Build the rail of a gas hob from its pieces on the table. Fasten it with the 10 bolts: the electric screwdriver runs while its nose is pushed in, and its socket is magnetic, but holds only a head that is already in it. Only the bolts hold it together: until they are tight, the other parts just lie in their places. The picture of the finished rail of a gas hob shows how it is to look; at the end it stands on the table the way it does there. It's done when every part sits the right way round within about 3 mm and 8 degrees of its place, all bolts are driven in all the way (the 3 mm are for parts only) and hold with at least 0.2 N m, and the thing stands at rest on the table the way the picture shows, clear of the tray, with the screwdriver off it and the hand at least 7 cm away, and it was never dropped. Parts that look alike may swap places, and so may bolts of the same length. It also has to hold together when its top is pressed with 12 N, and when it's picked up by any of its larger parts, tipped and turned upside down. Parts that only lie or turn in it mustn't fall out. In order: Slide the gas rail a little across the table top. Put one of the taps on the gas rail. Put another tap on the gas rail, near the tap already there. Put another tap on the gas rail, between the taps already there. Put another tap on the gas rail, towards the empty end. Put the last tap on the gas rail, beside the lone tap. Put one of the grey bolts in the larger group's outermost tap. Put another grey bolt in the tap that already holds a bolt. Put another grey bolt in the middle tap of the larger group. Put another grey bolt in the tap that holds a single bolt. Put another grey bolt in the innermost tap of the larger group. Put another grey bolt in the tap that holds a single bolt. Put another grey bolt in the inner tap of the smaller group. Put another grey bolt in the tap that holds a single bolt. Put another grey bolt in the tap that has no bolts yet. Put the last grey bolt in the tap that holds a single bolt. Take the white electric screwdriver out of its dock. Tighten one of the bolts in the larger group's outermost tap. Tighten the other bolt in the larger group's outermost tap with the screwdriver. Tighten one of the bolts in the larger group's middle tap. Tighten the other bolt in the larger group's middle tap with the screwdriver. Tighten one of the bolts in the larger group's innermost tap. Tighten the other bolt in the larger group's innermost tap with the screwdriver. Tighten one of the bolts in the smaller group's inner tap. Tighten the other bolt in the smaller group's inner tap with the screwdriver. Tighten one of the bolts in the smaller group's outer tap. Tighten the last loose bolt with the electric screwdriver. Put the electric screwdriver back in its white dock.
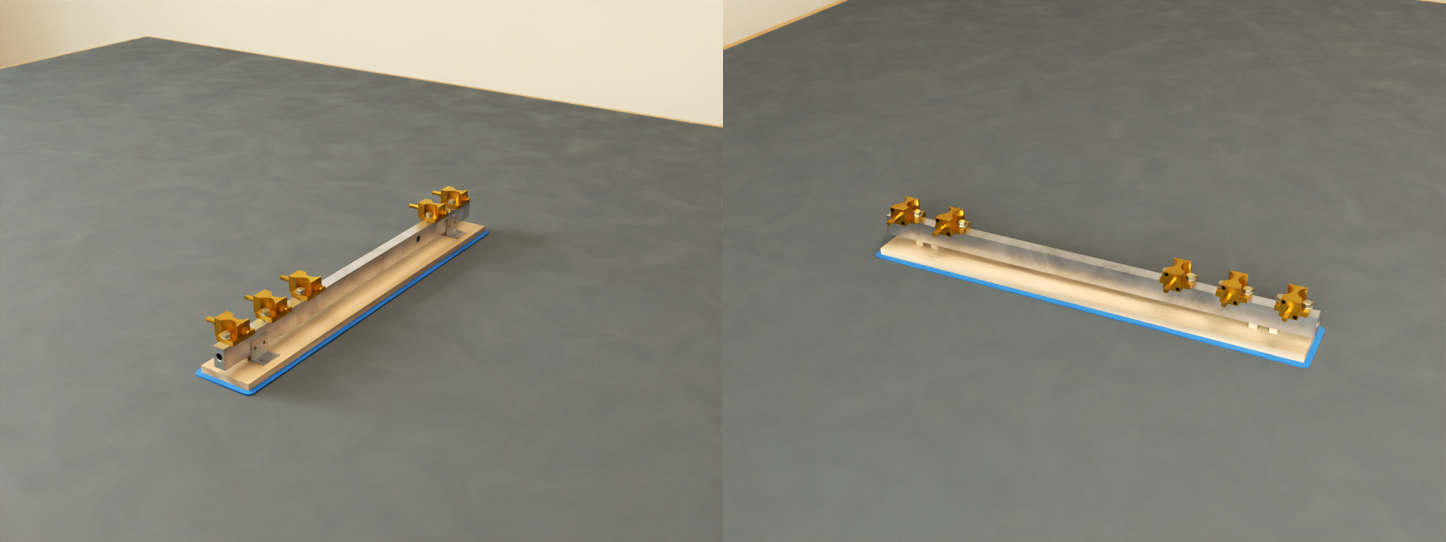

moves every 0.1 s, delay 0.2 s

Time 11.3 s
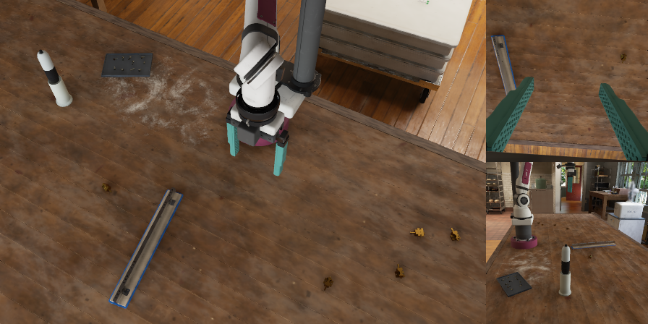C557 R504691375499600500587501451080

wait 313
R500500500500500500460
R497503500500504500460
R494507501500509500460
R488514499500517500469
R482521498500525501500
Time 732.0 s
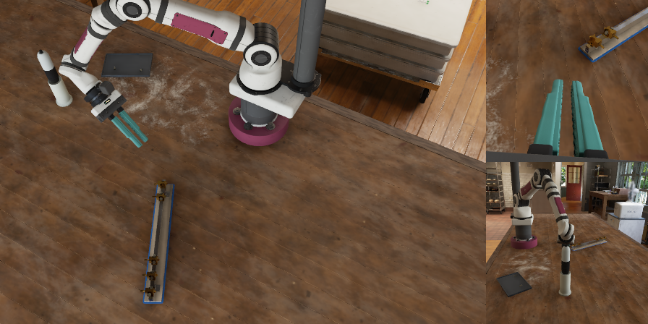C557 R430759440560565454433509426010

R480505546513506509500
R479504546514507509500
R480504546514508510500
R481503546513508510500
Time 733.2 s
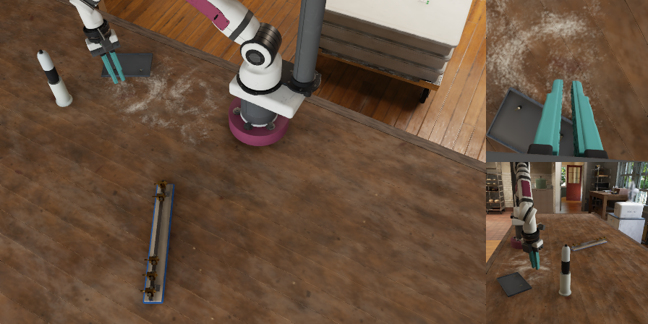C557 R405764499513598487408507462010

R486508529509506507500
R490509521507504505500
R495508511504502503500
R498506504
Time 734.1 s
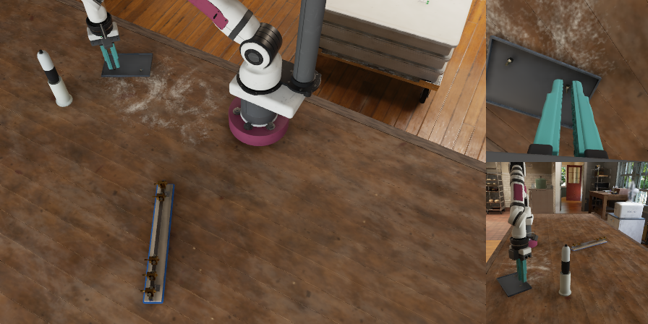C557 R399768513501600500404501472010

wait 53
R500501500
R500502500
R500504499500501500500
R500506498
R500508498
R499507499
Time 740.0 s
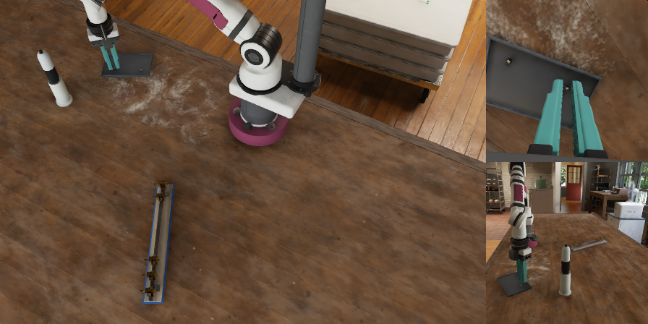C557 R399770513501600500404501473010

R499505501
R500503502
R500502501
hold
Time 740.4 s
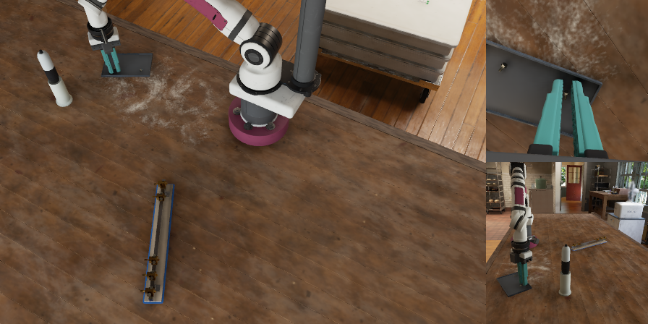C557 R399772513501600500404501473010

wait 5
R500500500500500500497
hold
hold
hold
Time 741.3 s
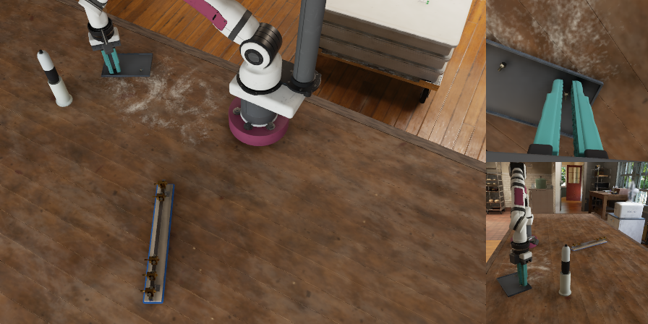C557 R399773513501600500404501473010

R500500500500500500497
hold
hold
R500500500500500500508
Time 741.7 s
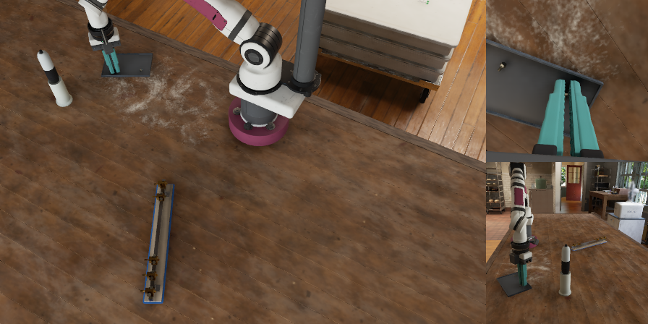C557 R399773513501600500404501473005

hold
hold
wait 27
R500498500
R500495499
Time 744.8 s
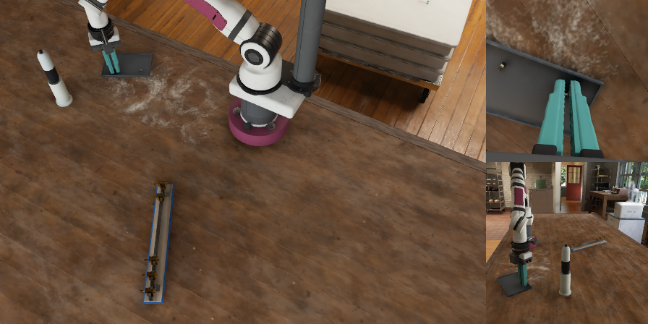C557 R399773513501600500404501473005

R502491496499499499500
R505488491498498497500
R511488482495495494500
R517490473492492491500
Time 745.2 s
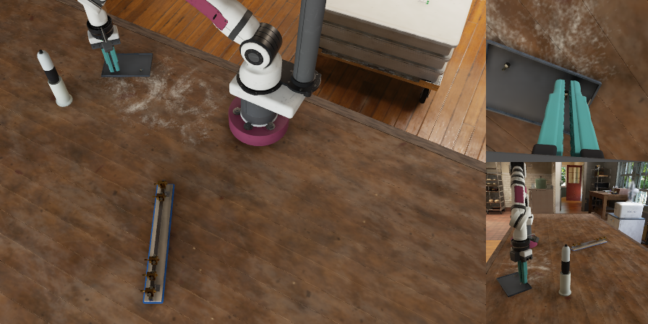C557 R400769511503600499404502471005

R521492465490490489500
R523493460488489487500
R524494457487489486500
R525495455486489486500
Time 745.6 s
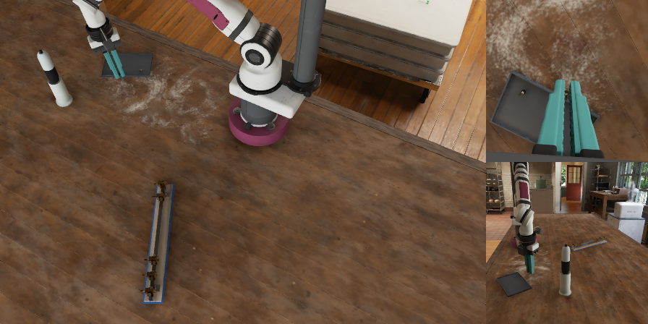C557 R409765497519597488410512457005

R525495455485489486500
R524494456485489486500
R524494456486490487500
R525495457486491487500
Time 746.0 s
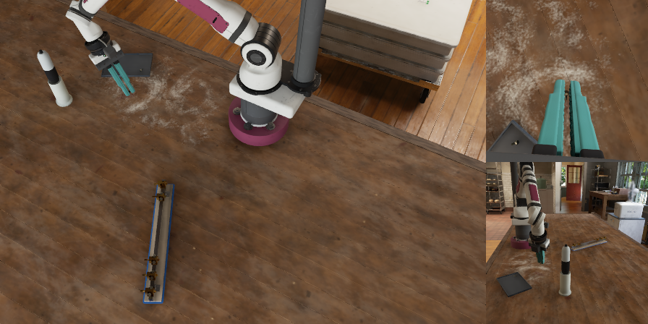C557 R419763477541588474422518440005

R524496458485491487500
R522495458485492487500
R522494457485492487500
R523494455485493488500
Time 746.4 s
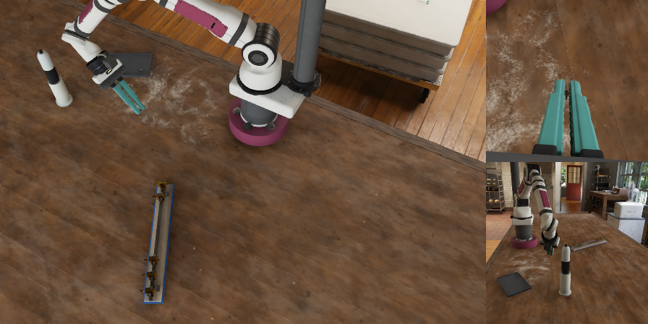C557 R429760459560572465435518426005

R524495455485494488500
R525495456485495488500
R525494455485496488500
R523495455485496488500
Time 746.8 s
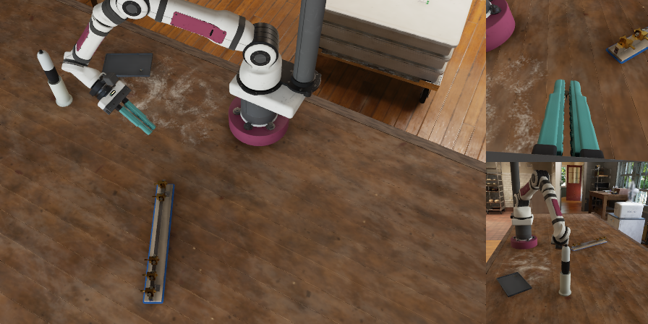C557 R440758440575552458446512417005

R522496458486497488500
R521497463488499489500
R517500471491500492500
R512503479493500494500
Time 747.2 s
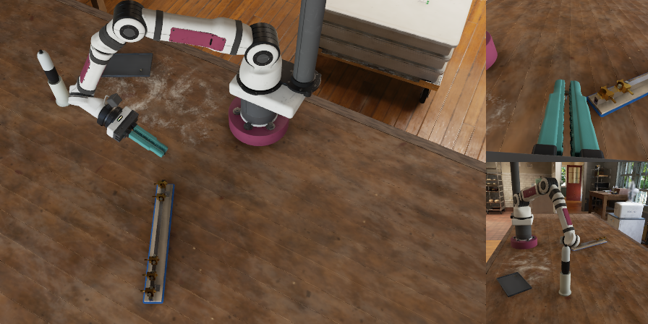C557 R450756420585527454452503412005

R506504488496500496500
R502505495
hold
hold
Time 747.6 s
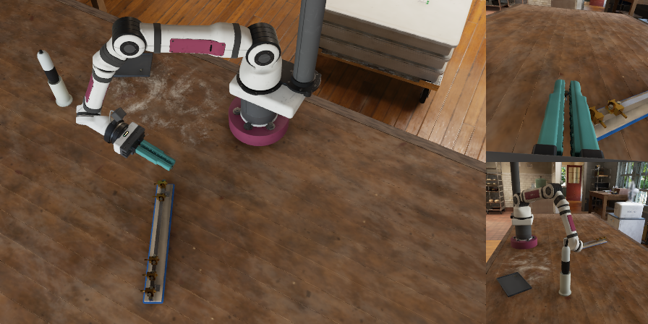C557 R453758416586521453452501412005

R500500500
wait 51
R499500499
R497500496499500500500
R494501491
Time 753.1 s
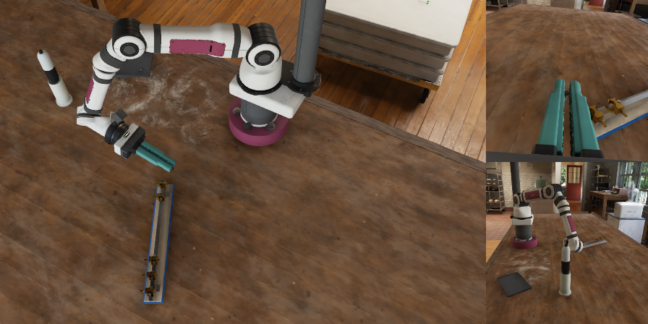C557 R453758416586521453452501412005

R491502485
R490503482
R489504483
R491505487
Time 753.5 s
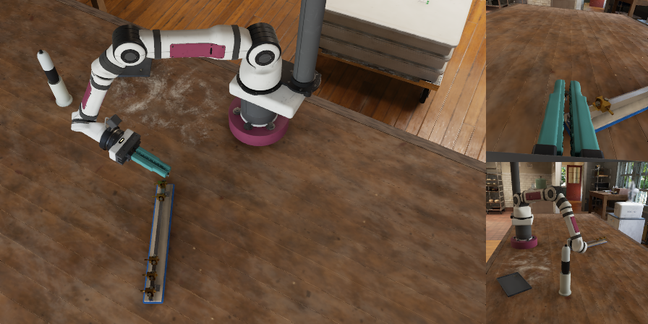C557 R449759410586521454453500412005

R495505493
R499505498
R500504500
R500503500
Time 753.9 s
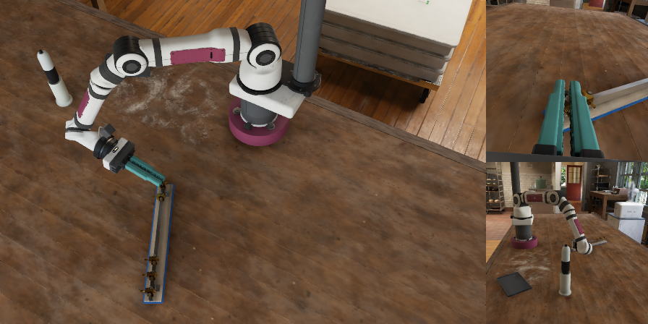C557 R447761406586521453452500412005

hold
hold
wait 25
R499500499
hold
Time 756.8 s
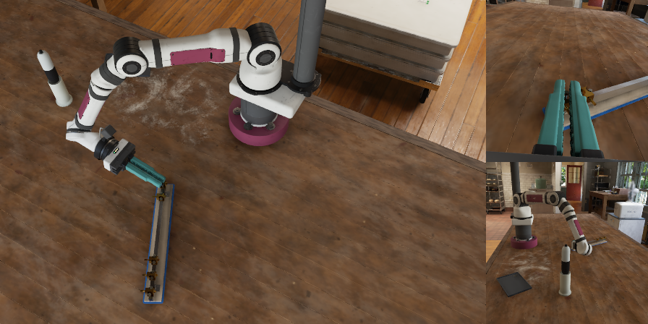C557 R447762406586521453452500412005

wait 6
R500501500
hold
R501501500
R501501499
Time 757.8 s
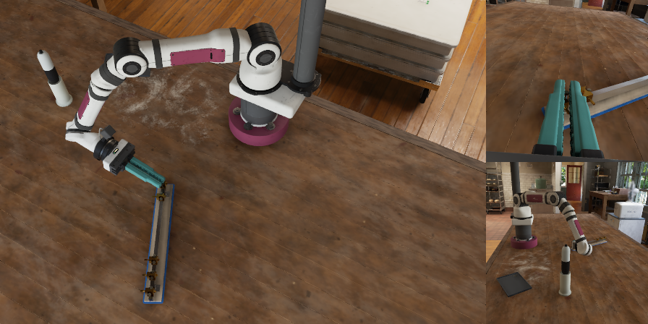C557 R447762406586521453452500412005

R501500499
hold
hold
hold
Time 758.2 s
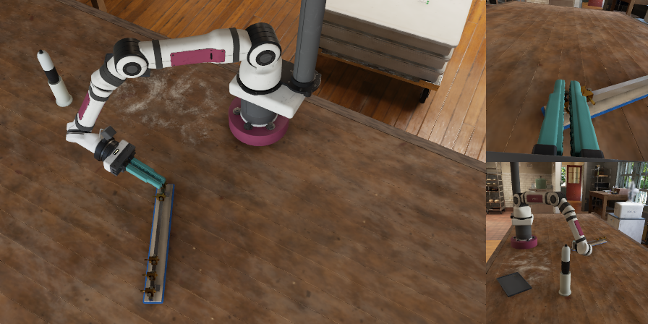C557 R447762406586521453452500412005

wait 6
R499500501
hold
hold
hold
hold
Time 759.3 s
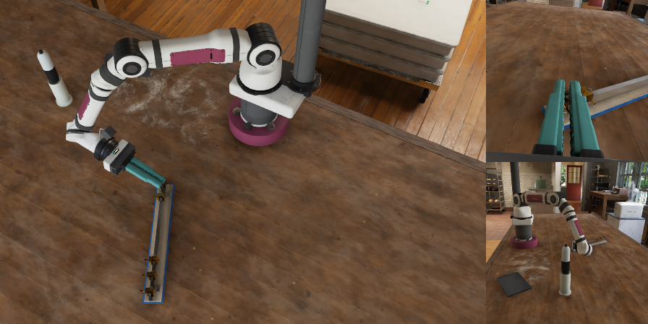C557 R447762406586521453452500412005

hold
hold
hold
hold
hold
hold
R500501500
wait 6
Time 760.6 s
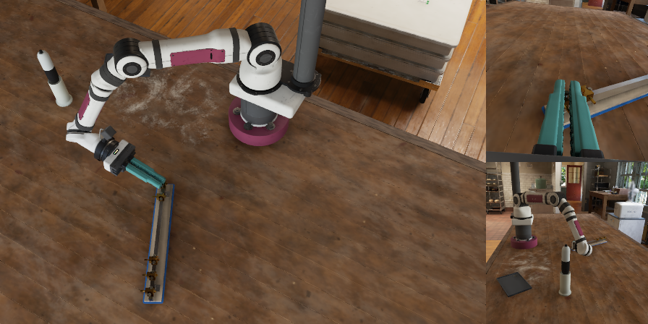C557 R447762406586521453452500412005

hold
R500500500500500500514
R500500500500500500504
hold
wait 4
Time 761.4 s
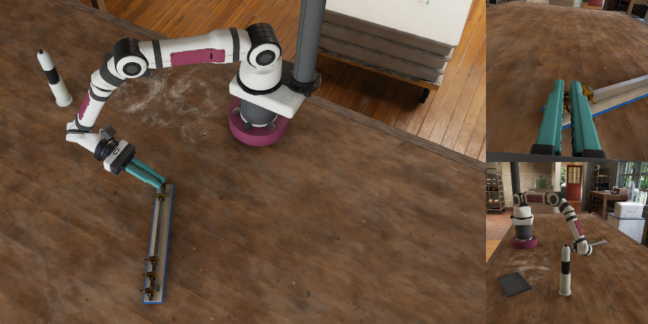C557 R447762406586521453452500412009

hold
hold
hold
hold
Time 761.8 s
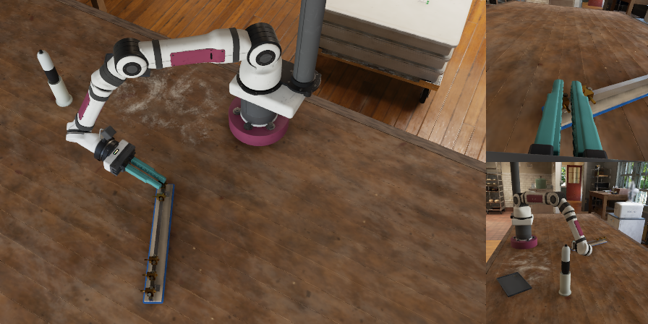C557 R447762406586521453452500412009

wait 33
R500498500
R500496500
R499493503501501501500
R497489508502501501500
R495489517505502502500
R493493526509504505500
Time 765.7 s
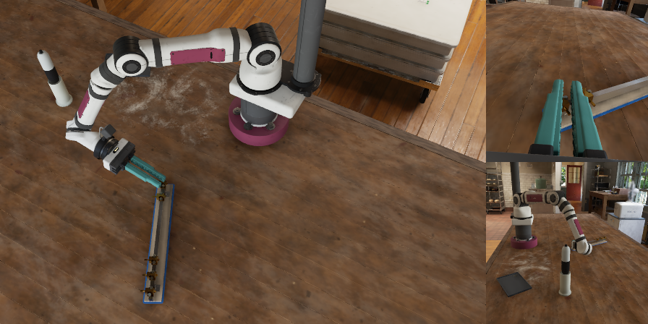C557 R446760407585522452451501413009

R490497535513506506500
R487500544516508507500
R486502548517510507500
R487504548517511507500
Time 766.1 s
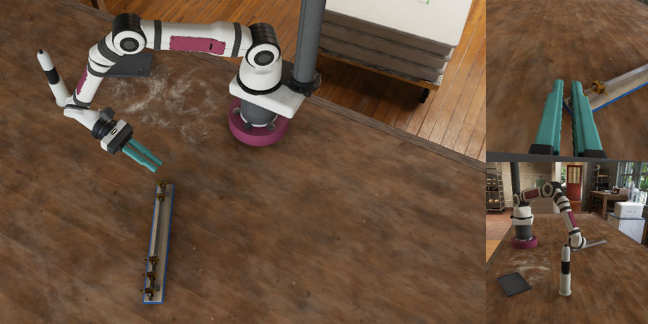C557 R443757420579536450444510418009

R488505548518511507500
R489504548518512507500
R488505548518514507500
R487506547518515507500
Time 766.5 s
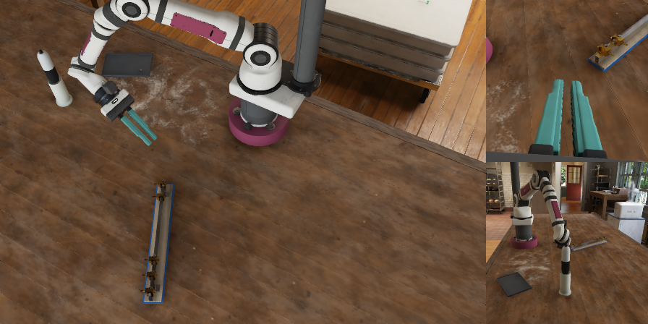C557 R437759441565556449429522434009

R487506547517515507500
R487505547517516507500
R487504547517517507500
R487503546517518507500
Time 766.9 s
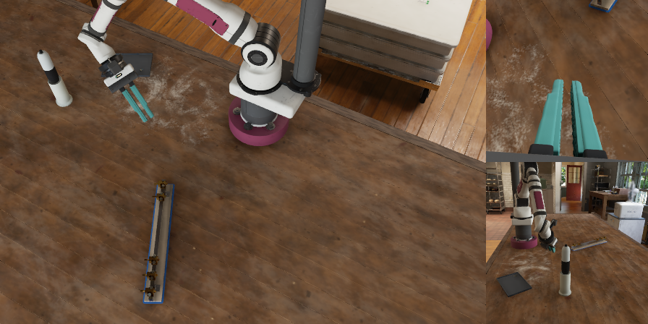C557 R432761461546575452413527459009

R486503546517519507500
R485503547516520507500
R486504548516521507500
R487505549516521508500
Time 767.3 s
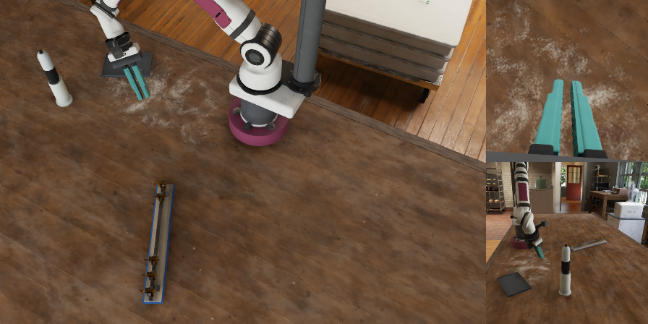C557 R425762484523590463403523496009

R488505547515521508500
R488505545513520508500
R490507537511517507500
R492509526509513505500
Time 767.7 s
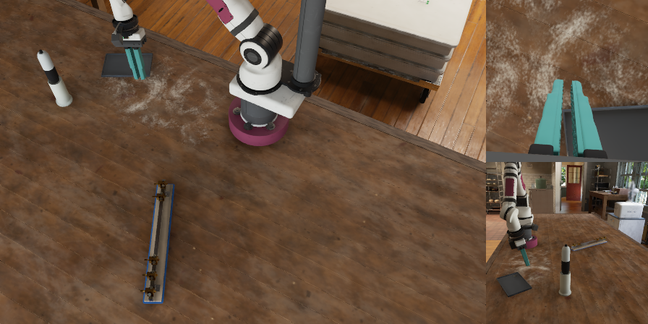C557 R421764502505597476404512527009

R495508515506508503500
R498506507503504502500
R499504503
hold
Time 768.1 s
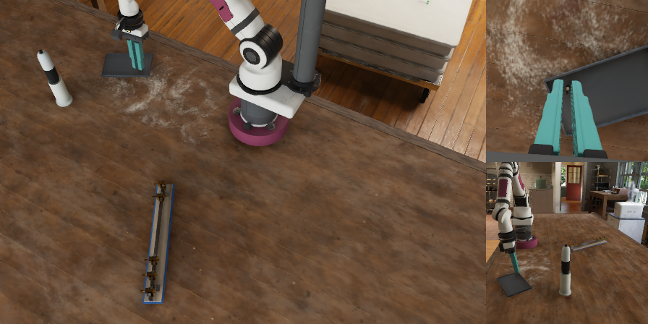C557 R418768511496599486410502543009

R500501500
hold
hold
hold
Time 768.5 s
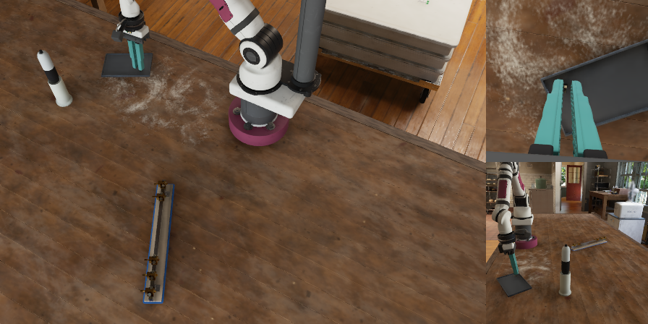C557 R418769512495599487410502543009

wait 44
R500501499
R499503498
R499504498
R500505498501499500500
R500506498
R500505499
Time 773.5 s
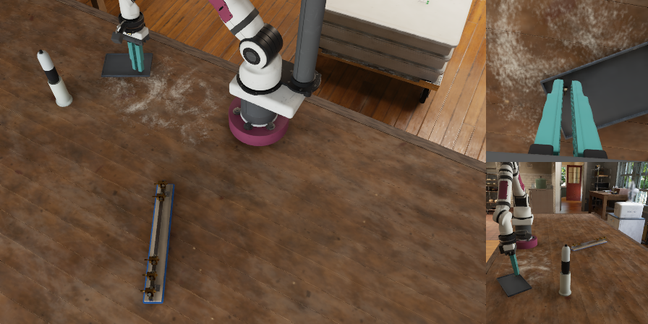C557 R418770511495599487410502543009

R500504500
hold
hold
hold
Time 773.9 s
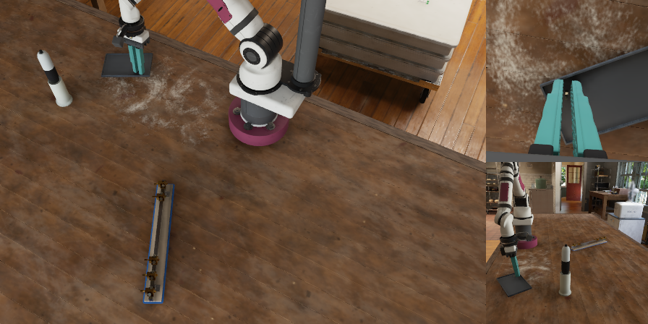C557 R418772511496599488410501543009

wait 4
R500500500500500500503
R500500500500500500503
R500500500500500500503
R500500500500500500495
hold
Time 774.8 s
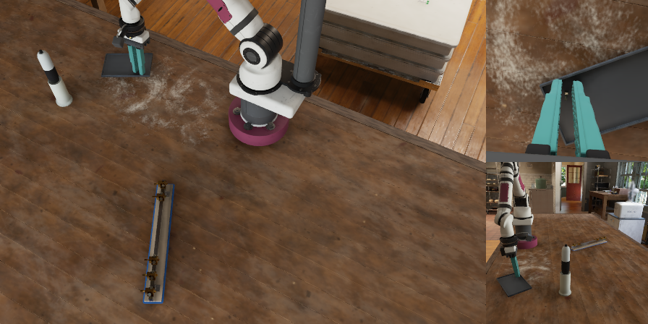C557 R418772511495599488410501543012

hold
hold
R500500500500500500497
hold
hold
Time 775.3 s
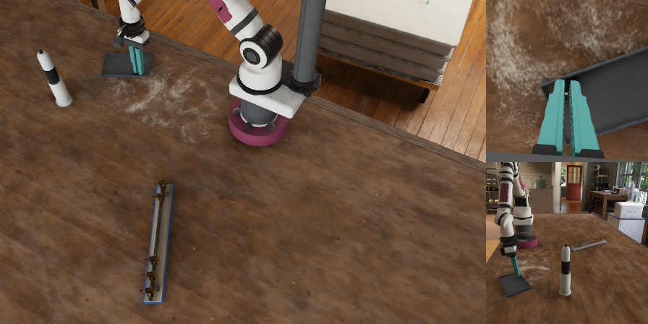C557 R418772511495599488410501543005

R500500500500500500508
hold
hold
hold
hold
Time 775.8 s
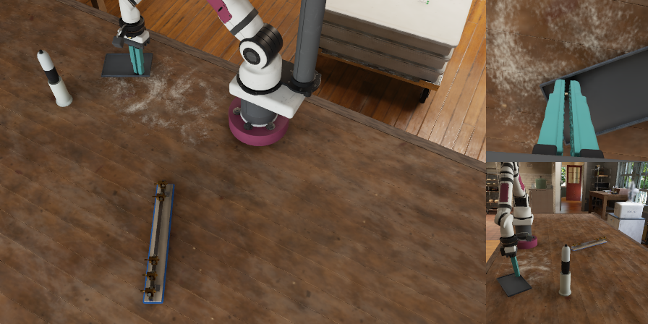C557 R418772511495599488410501543005

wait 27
R500498500
R500495499
R501491495498498499500
R502488490497495498500
R506487481494490496500
R510488472490484493500
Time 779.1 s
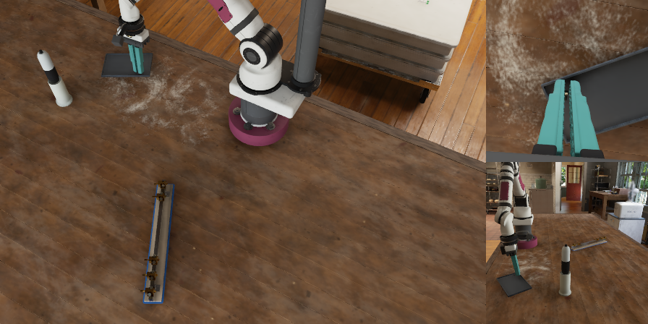C557 R418769509496599486409502541005

R514491463487480491500
R516494455485477490500
R517495451483476490500
R518495451482477491500
